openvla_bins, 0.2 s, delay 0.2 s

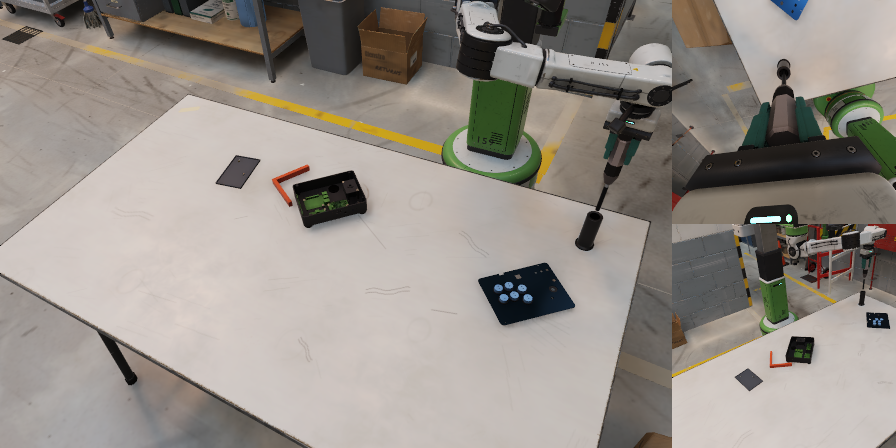R 650 -159 1202, 10 68 73, -81 -37 45, 33. Base. Camera 1897, -9 -68 -73

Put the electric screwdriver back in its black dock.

130 145 146 128 128 128 0 128 128 128
